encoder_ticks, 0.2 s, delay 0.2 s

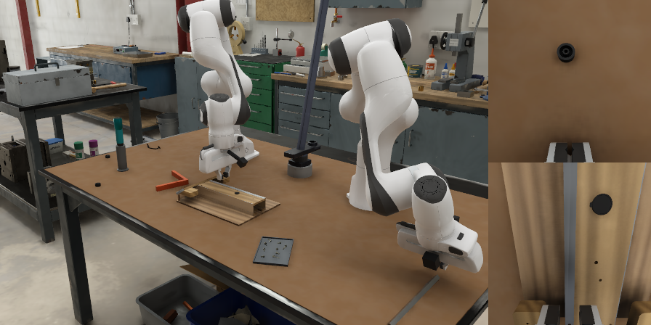R joints 2 15 38 147 -23 22 -33, 376 -49 88, -1 2 -100, 100 6 0, 17. L joints -9 35 -35 128 2 44 -43, 347 729 36, -47 -2 -88, -3 100 0, 4. Camera 1456 1134 686, -67 -67 -33, -70 71 -1
2076,2223,2475,3726,1782,2293,1678,17,1942,2447,1644,3503,2075,2551,1554,4

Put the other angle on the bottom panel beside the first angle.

2075,2223,2476,3726,1783,2293,1677,17,1941,2455,1647,3502,2073,2545,1553,7
